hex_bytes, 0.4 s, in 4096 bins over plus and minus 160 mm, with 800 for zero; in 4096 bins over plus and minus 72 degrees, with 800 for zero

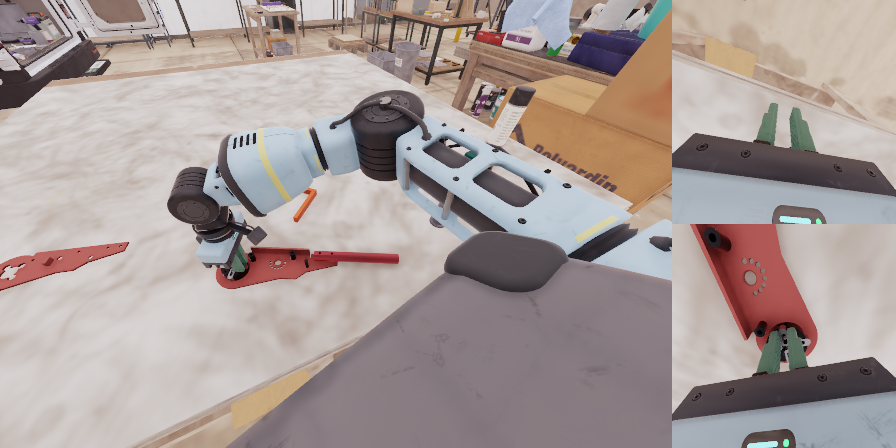R -221 450 270, 0 100 0, -4 0 -100, 12. L -508 419 -118, 0 100 0, -86 0 -51, 18. Base. Head -35 49. Camera 484, 0 76 65, 100 0 0

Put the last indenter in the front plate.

83D8067FF800800800EB6800800800800800800D54800800800800800
